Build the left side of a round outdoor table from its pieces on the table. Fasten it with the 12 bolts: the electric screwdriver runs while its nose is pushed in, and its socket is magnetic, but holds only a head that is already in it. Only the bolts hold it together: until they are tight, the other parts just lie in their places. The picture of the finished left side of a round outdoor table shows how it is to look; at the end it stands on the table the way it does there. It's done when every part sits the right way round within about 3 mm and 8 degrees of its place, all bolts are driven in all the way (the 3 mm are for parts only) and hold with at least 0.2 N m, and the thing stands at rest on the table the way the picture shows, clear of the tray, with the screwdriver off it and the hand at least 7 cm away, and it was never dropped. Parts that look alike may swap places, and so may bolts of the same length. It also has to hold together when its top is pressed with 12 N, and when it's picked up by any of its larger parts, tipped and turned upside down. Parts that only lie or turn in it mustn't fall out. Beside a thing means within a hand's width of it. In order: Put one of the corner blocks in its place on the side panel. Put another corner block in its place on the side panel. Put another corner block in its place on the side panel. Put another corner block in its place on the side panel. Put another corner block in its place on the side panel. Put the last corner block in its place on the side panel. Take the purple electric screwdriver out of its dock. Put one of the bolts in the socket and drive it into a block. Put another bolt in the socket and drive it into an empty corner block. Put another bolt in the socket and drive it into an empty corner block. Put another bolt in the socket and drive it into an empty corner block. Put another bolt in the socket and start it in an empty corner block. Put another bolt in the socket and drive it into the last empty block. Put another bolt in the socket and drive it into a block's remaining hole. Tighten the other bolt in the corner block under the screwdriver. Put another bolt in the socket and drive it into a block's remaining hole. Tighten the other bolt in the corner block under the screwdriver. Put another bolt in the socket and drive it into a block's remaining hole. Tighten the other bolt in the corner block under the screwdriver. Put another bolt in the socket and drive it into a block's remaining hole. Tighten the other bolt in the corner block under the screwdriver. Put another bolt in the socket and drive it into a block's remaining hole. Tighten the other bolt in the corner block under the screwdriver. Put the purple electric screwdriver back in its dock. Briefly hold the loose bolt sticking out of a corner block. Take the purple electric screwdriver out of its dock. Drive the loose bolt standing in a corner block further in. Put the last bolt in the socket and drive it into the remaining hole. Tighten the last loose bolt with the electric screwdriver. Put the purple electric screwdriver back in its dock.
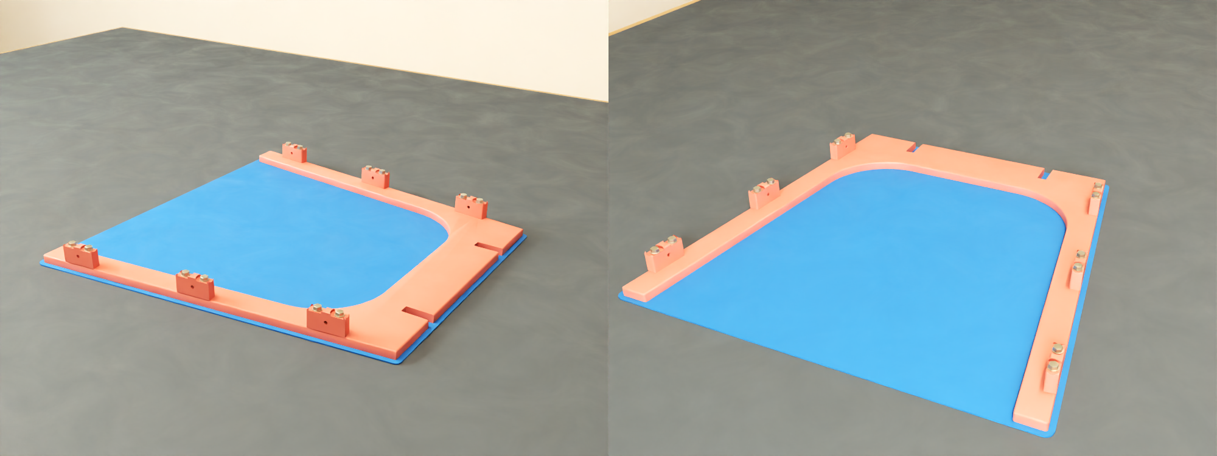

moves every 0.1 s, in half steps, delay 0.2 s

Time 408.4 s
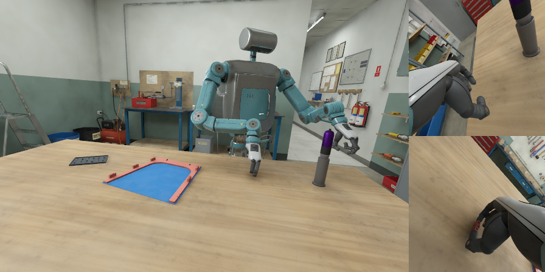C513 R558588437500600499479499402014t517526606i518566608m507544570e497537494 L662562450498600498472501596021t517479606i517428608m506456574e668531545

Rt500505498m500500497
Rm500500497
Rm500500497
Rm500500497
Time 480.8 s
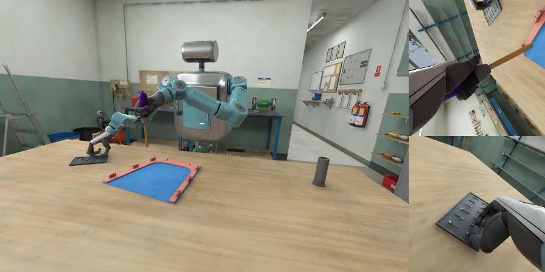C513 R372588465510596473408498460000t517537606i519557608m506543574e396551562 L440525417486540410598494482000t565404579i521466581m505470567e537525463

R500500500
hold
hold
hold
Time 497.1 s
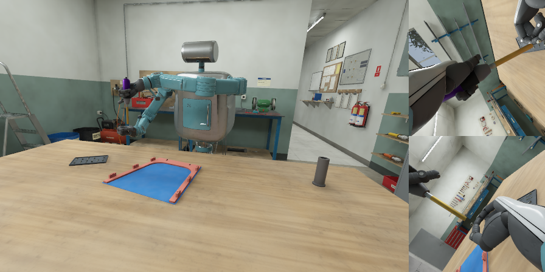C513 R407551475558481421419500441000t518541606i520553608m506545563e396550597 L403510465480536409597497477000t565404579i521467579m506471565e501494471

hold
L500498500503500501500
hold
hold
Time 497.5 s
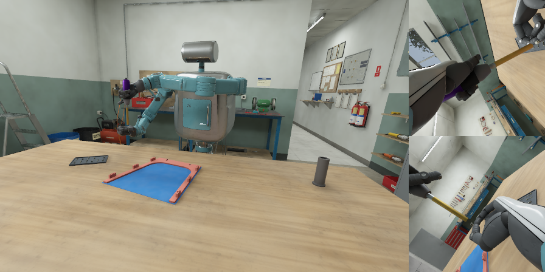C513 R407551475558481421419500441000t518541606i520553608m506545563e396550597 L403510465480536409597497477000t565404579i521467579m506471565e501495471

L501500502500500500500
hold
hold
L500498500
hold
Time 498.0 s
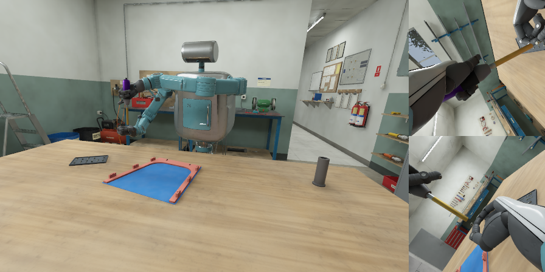C513 R407551475558481421419500441000t518541606i520553608m506545563e396550597 L403511465480536409597498477000t565404579i521467579m506471565e501495471

hold
hold
Rt501504498
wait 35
L503500503
L506500504
L508502503
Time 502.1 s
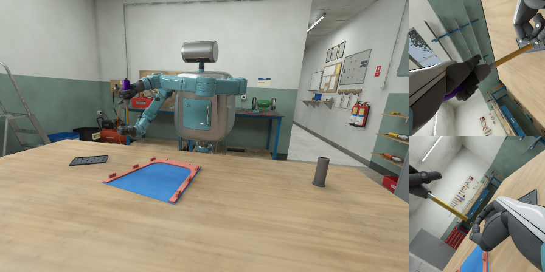C513 R407551475558481421419500441000t518541606i520553608m506545563e396550597 L403511465480536409597498477000t565404579i521467579m506471565e501495471

L505504502
Ri501495496 L501506502
R500498500 L500506500
hold
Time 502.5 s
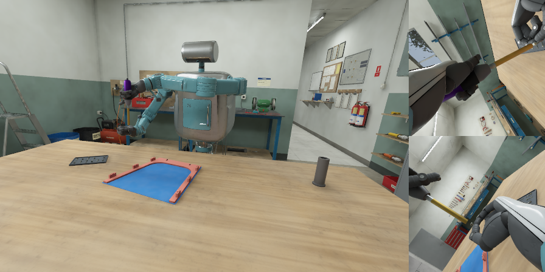C513 R407551475558481421419500441000t518541606i520553608m506545563e396550597 L404511465480536409597498477000t565404579i521467579m506471565e502495471

L502502499
hold
L500502500
hold
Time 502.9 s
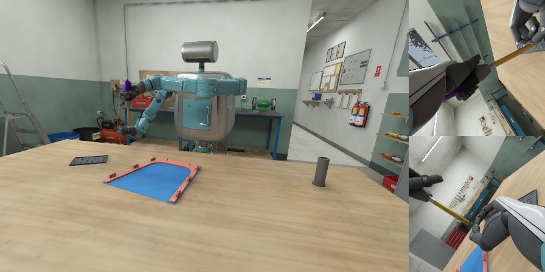C513 R407551475558481421419500441000t518541606i520553607m506545563e396550597 L404512465480536409597498477000t565404579i521467579m506471565e502496471

hold
L500500500
hold
L498500501
hold
L498500501
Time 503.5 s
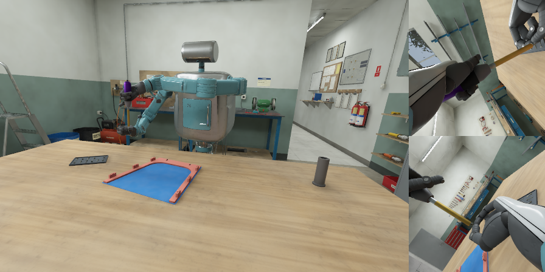C513 R407551475558481421419500441000t518541606i520553607m506545563e396550597 L404513465480536409597498477000t565404579i521467579m506471565e502496471

hold
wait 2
L498500501
hold
hold
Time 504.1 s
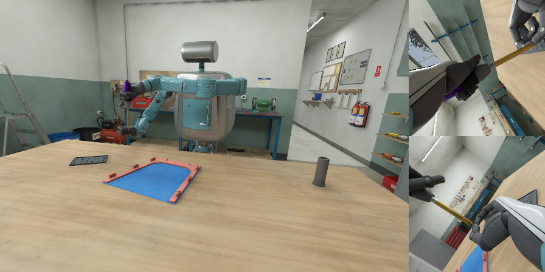C513 R407551475558481421419500441000t518541606i520553607m506545563e396550597 L404513465480536409597498477000t565404579i521467579m506471565e501496471

L500500500
L499502498
hold
L501498502i500501492
hold
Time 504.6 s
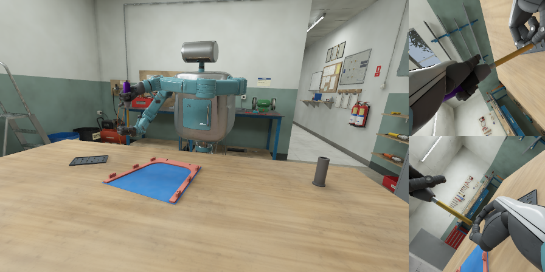C513 R407551475558481421419500441000t518541606i520553607m506545563e396550597 L403514465480536409597498477000t565404579i521467579m506471565e501497471

hold
hold
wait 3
Ri500495497
hold
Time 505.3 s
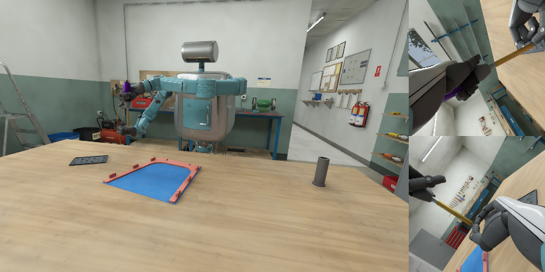C513 R407551475558481421419500441000t518541606i520553607m506545563e396550597 L403513465480536409597498477000t565404579i521467579m506472565e501496471

L502498499
L504496500
hold
L500496500
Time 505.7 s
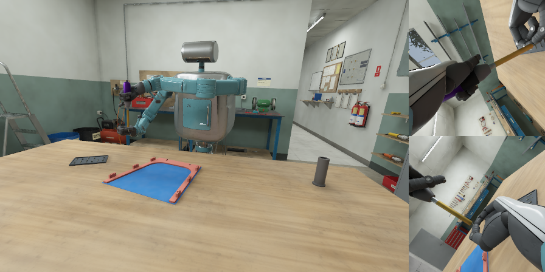C513 R407551475558481421419500441000t518541606i519553607m506545563e396550597 L404513465480536409597498477000t565404579i521467579m506472565e501496471

hold
hold
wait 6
L500500500502504499500
L500500500502508499500
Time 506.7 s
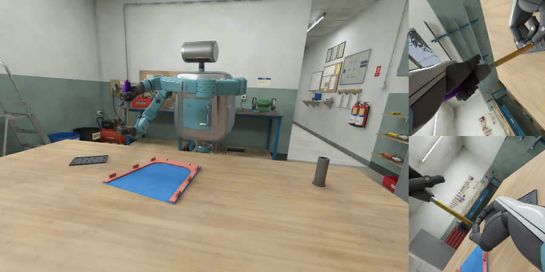C513 R407551475558481421419500441000t518541606i519553607m506545563e396550597 L404513465480536409597498477000t565404579i521467579m506472565e501496471

L500502500
L502502499500496500500
L504500500500490500500
L505500502500486500500
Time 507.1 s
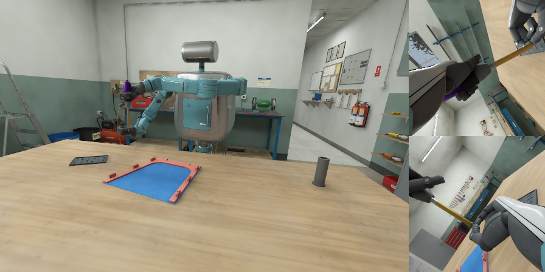C513 R407551475558481421419500441000t518541606i519553608m506545563e396550597 L404513465478536409597497475000t565404579i521467579m506472565e502497470

L503500501502494499500
L496500502502510499500
L494500501501520502500
Rt500504498 L492500501501522502500
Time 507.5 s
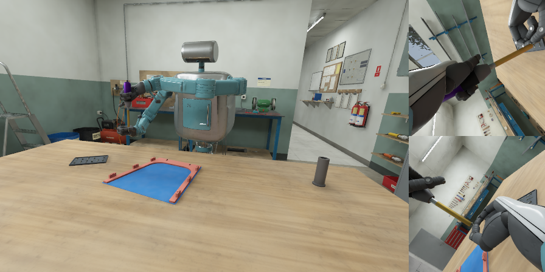C513 R407551475558481421419500441000t518541606i519553608m506545563e396550597 L404513465480536409597497477000t565404579i521467579m506472565e502497471

R500498500 L494500501500520500500
L498500501502516499500
L500500500502506499500
L504498498500494500500
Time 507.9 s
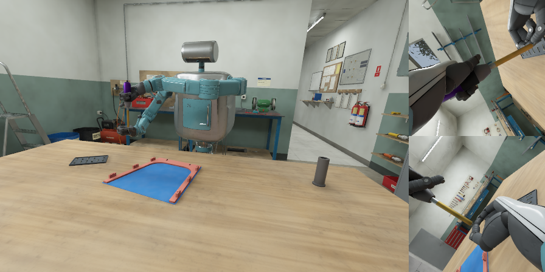C513 R407551475558481421419500441000t518540606i519553608m506545563e396550597 L402514465467536413593498464000t565404579i521467579m506472565e506497468

L503498501500492500500
hold
L502496499
hold
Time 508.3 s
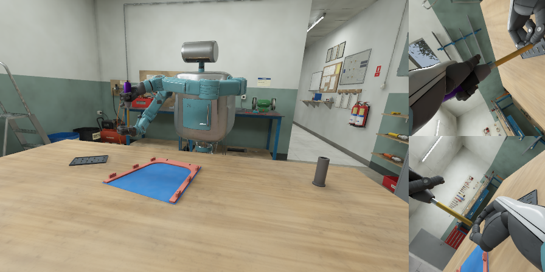C513 R407551475558481421419500441000t518540606i519553608m506545563e396550597 L403514465470536412594498467000t565404579i521468579m506472565e505497468

L500496500
hold
hold
hold
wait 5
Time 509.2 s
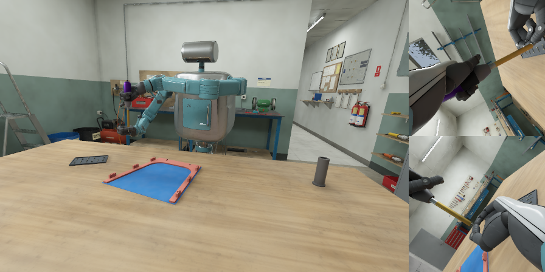C513 R407551475558481421419500441000t518540606i519553608m506545563e396550598 L403513465470536412594498467000t565404579i521468579m506472565e505497468

L500498500
L500496500
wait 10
L500492500e498484501
L500484500
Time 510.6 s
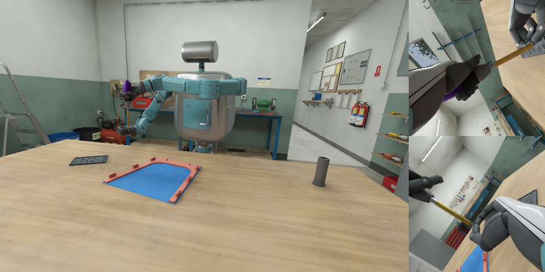C513 R407551475558481421419500441000t518540606i519553608m506545563e396550597 L403513465470536412594498467000t565404579i521468579m506472565e505497468

L500476500e497468499
L500476500
L500484500e498476501
L500496500
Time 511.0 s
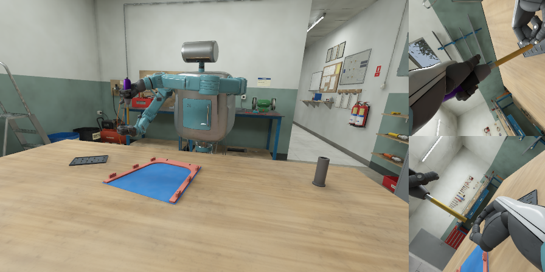C513 R407551475558481421419500441000t518540606i519553608m506545563e396550598 L403509465470536412594498467000t565404579i521468579m506472565e505492468

L500504500
L500510500
hold
L501500502
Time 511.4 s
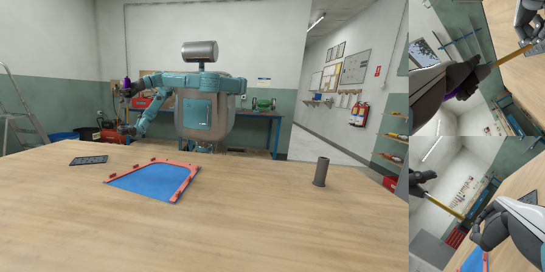C513 R407551475558481421419500441000t518540606i519553608m506545563e396550597 L403509465470536412594498467000t565404579i521468579m506472565e505491468

hold
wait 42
L501496502502502499500
L499494503502506499500
L499492503500510500500
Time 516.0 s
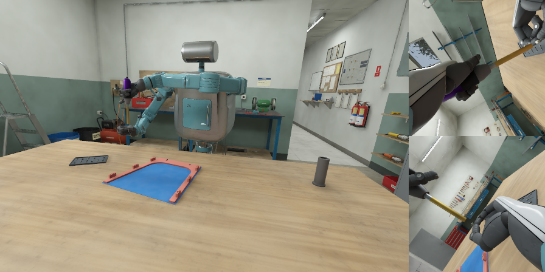C513 R407551475558481421419500441000t518540606i519553608m506545563e396550597 L403510465470536412594498467000t565404579i521468579m506472565e505491468

L498494501500510500500
L498498501502508499500
L498504501
L498506501
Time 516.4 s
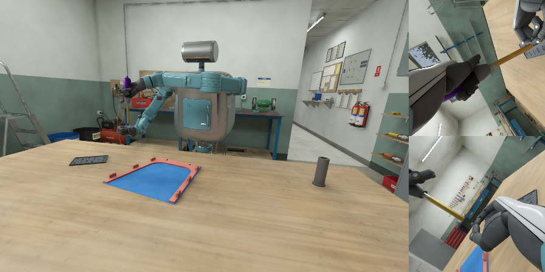C513 R407551475558481421419500441000t518540606i519553608m506545563e396550597 L402508465464536414592498461000t565404579i521468579m506472565e507491467

L500506500
hold
hold
hold
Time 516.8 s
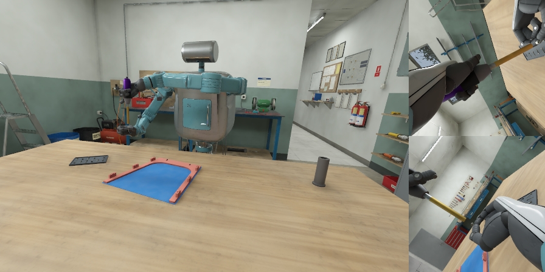C513 R407551475558481421419500441000t518540606i519553608m506545563e396550597 L402510465463536414591498460000t565404579i521468579m506472565e507491467

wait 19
Ri501494496
hold
hold
hold
hold
hold
Rt500504498
hold
hold
hold
hold
hold
hold
hold
hold
hold
hold
hold
hold
hold
hold
hold
hold
hold
L501502502
L501506502
L501508502
L501508502
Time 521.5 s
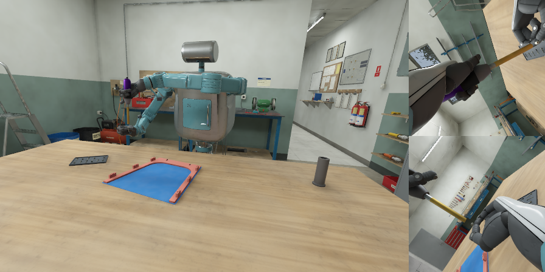C513 R407551475558481421419500441000t518540606i519553608m506545563e396550597 L402510466463536414591498460000t565404579i521468579m506472565e507492467

hold
L500502500
L502502499
L502504499
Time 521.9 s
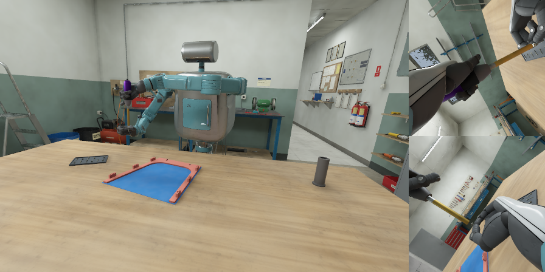C513 R407551475558481421419500441000t518540606i519553608m506545563e396550597 L402512466463536414591498460000t565404579i521468579m506472565e507493467

hold
hold
L500500500
hold
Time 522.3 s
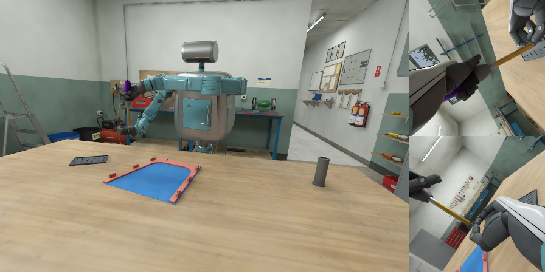C513 R407551475558481421419500441000t518540606i519553608m506545563e396550597 L402512465463536414591498460000t565404579i521468579m506472565e507493467

L498502501
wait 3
L500500500
hold
L500502500
hold
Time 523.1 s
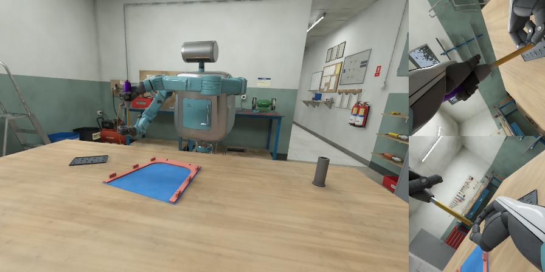C513 R407551475558481421419500441000t518540606i519553608m506545563e396550597 L402513465463536414592498460000t565404579i521468579m506472565e507494467

hold
L498500501
hold
hold
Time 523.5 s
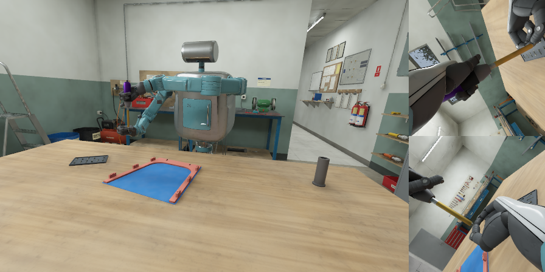C513 R407551475558481421419500441000t518540606i519553608m506545563e396550597 L401513465463536414592498460000t565404579i521468579m506472565e507494467

hold
L498500501
hold
L498502501
hold
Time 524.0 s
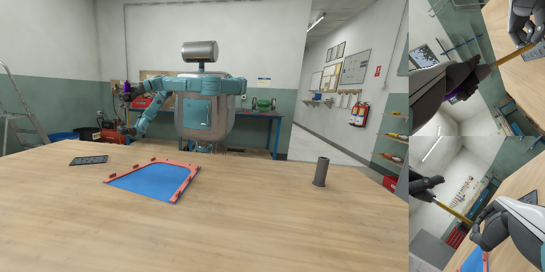C513 R407551475558481421419500441000t518540606i519553608m506545563e396550597 L401514465463536414592498460000t565404579i521468579m506472565e506494467

hold
R500498500
hold
hold
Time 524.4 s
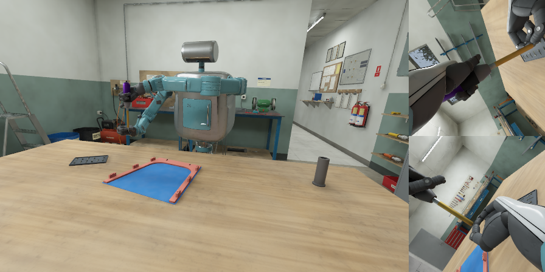C513 R406551475558481421419500441000t518540606i519553608m506545563e396550597 L401514465463536414591497460000t565404579i521468579m506472565e506494467

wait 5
L500498500
L502496499
hold
L500496500
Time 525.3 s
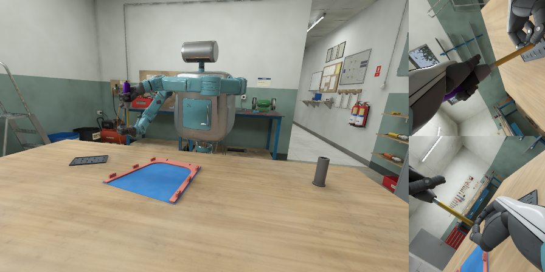C513 R406551475558481421419500441000t518540606i519553608m506545563e396550597 L401514465463537414591497460000t565404579i521468579m506472565e506494467

L500496500
hold
hold
hold
